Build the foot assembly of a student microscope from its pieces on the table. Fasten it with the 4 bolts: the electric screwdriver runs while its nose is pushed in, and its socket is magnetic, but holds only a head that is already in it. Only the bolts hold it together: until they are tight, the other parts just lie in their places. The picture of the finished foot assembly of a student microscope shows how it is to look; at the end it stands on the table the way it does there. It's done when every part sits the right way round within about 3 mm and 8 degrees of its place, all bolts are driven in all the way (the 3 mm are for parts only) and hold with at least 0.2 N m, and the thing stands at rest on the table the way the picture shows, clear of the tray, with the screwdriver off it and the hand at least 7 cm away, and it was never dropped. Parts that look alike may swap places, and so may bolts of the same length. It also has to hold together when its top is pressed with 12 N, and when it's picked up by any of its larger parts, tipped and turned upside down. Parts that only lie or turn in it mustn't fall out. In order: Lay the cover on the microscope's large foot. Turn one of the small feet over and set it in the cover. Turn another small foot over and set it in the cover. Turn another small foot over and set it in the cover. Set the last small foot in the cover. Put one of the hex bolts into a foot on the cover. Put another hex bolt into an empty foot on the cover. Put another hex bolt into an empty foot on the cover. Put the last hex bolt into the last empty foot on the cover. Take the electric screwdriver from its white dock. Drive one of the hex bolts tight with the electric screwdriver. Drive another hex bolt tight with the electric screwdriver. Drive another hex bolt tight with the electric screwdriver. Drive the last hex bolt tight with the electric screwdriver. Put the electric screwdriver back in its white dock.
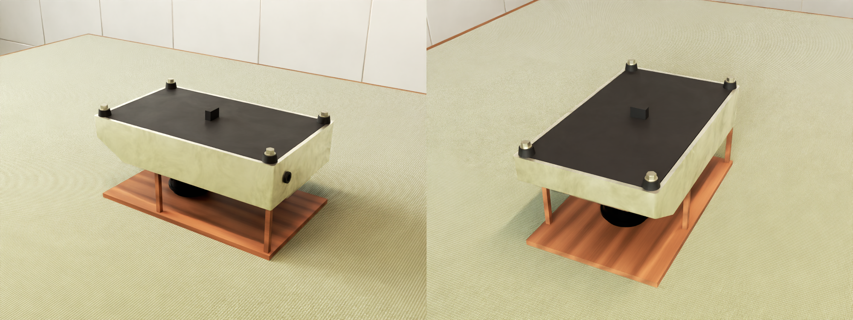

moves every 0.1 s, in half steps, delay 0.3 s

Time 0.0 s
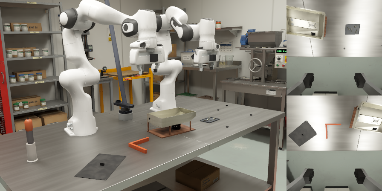C511 R505542590501600500576500565080e410472660 L592549664500600500576500565080e543472771

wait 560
R498504497
R493510493
R482522486
R469538473
R458554461500498500500
R449566453500496500500
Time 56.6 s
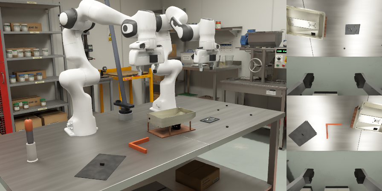C511 R504544589501600500576500565080e410472660 L592549664500600500576500565080e543472771

R445572451500494500494
R441574449500492500500
R443572447499488498487
R443570447499484498500
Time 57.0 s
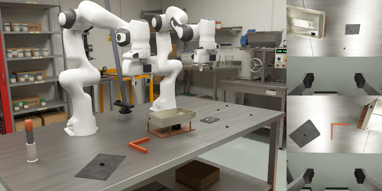C511 R495555580500600500574500567080e410472658 L592549664500600500576500565080e543472771

R441570449498482501494
R442572450498480501500
R444576449500480500494
R442578450500482500500
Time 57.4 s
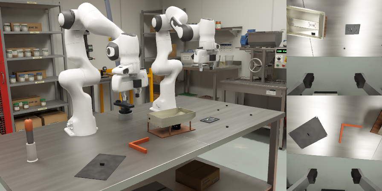C511 R483571569501600500567499574061e412472653 L592549664500600500576500565080e543472771

R440576450497482500492
R440574450497480500500
R441574449500478500492
R440574447500476500500
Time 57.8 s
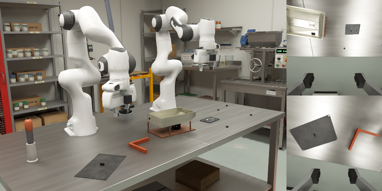C511 R472585560500600501557499582055e416474644 L592549664500600500576500565080e543472771

R441572449497476500493
R450564454497478500500
R462554464498482501500
R476538473500488500500
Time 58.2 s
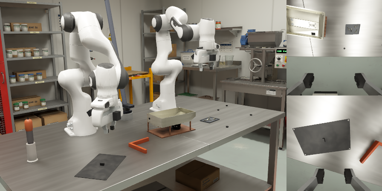C511 R458602547500600500540499592033e421478632 L592549664500600500576500565080e543472771

R487522485499492498500
R494508492
R499502498498500501503
hold
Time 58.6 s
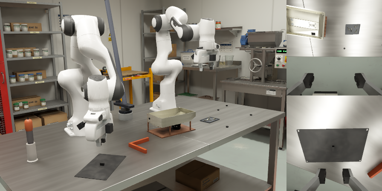C511 R451613540500600500529499596032e425483622 L592549664500600500576500565080e543472771

R500498500500500500500
R500498500500500500495
hold
hold
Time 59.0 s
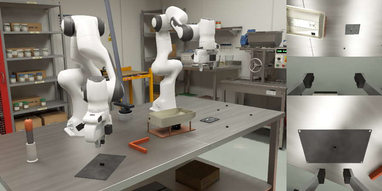C511 R450613540500600500528500596035e425484621 L592549664500600500576500565080e543472771

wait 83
R500502500
R502508499
R502516499500500500503
R501530502
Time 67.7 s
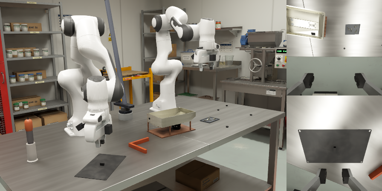C511 R450613540500600500528500596030e425484621 L592549664500600500576500565080e543472771

R500542503500500500496
R500554503
R500556500499500498497
R500556500
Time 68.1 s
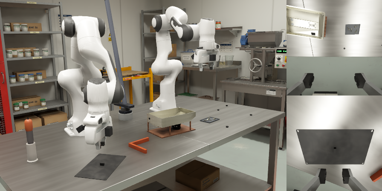C511 R450615539500600500528500596031e426485619 L592549664500600500576500565080e543472771

R500548500
R501538502
R500528500
R500520500
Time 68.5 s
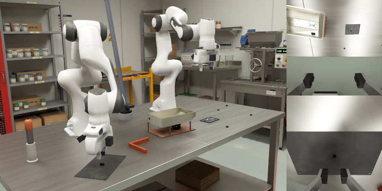C511 R450628540501600500528500596025e429491612 L592549664500600500576500565080e543472771

R500514500
R500510500
hold
hold
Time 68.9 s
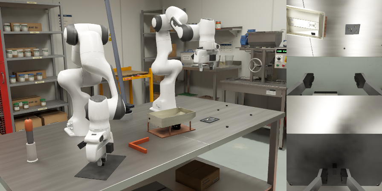C511 R451635540501600500528500596025e431495607 L592549664500600500576500565080e543472771

R500500500500500500475
hold
hold
hold
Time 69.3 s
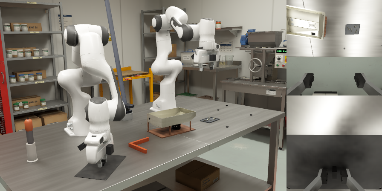C511 R451636540501600499528500596025e431495607 L592549664500600500576500565080e543472771

hold
hold
hold
hold
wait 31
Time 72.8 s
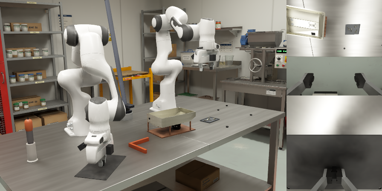C511 R451636540501600500528500596008e431495607 L592549664500600500576500565080e543472771

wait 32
R500496500
R498490501
R500478500
R502466499
R506456505500496500500
R513454515500490500500
R529458533500478500500
R542464551501468502500
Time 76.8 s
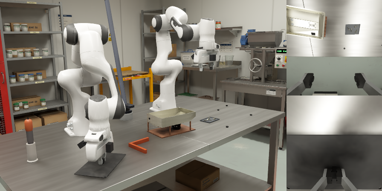C511 R451633540501600499528500596008e430493609 L592549664500600500576500565080e543472771

R552468569501460502500
R557470577500454500500
R562472583500450500500
R564474587502450499500
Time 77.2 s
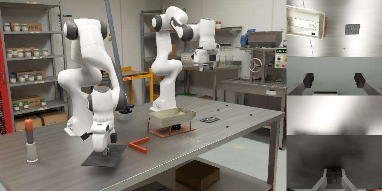C511 R456625547500600499513500599008e429487617 L592549664500600500576500565080e543472771

R564472587502452499500
R563472585500452500500
R562470583500450500500
R562472583503450500500
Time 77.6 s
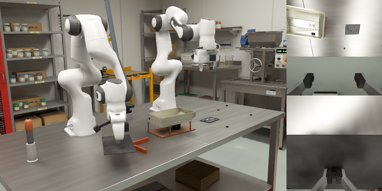C511 R468619564501600499478501597008e428482627 L592549664500600500576500565080e543472771

R565472584503450500500
R566474586500450500500
R564474582500452500500
R561472582502452499500
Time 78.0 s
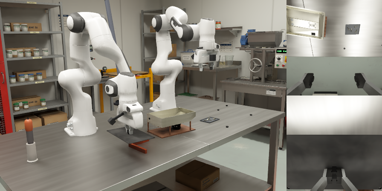C511 R481614582501600499444501583008e427478637 L592549664500600500576500565080e543472771

R565470584502450499500
R569468586500450500500
R566470586500452500500
R563472585502452499500
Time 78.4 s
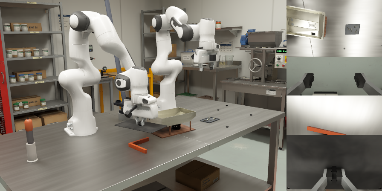C511 R495609600500600500418500557008e427476644 L592549664500600500576500565080e543472771

R563474585502450499500
R567472583500450500500
R567472583500452500500
R564474582502452499500
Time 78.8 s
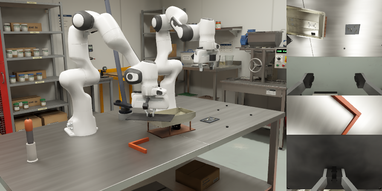C511 R508603618500600500403500523008e427475650 L592549664500600500576500565080e543472771

R562472583502450499500
R561472582500452500500
R555472576500456500500
R548478567502462499500
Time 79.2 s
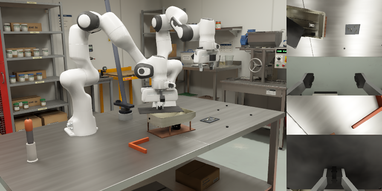C511 R522598636500600500401500486008e430476652 L592549664500600500576500565080e543472771

R537484548500472497500
R525490531502484499500
R513492515502492499500
hold
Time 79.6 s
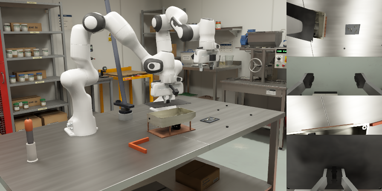C511 R534593653500600500411500454008e435477653 L592549664500600500576500565080e543472771

hold
hold
hold
hold
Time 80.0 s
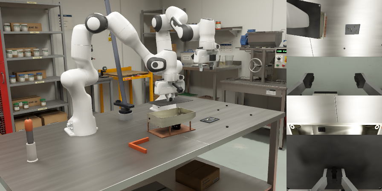C511 R537592657500600500415501447008e437478653 L592549664500600500576500565080e543472771

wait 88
R500500500
R502512496
R504528495503500500500
R506546491506500501500
R506554491506500501500
R503550490506500501500
